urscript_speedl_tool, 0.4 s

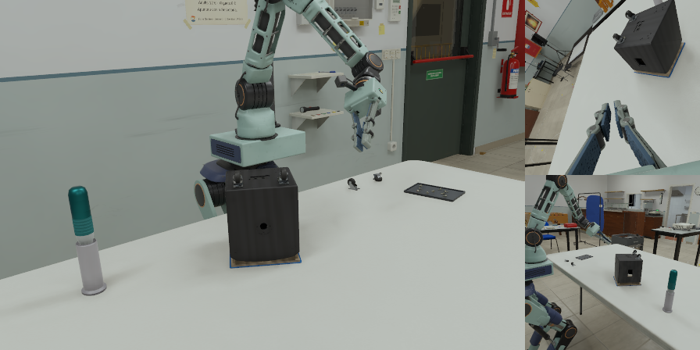R 231 241 1068, -21 57 -79, -71 47 53, 10. Base. Camera 1216, -1 28 96, 100 5 0

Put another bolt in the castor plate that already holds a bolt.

speedl(in_tool([-0.116, 0.002, -0.067, -0.44, -0.09, 0.56]), a=5)
rq_move(236)
set_base([0.000, 0.000, 0.000])
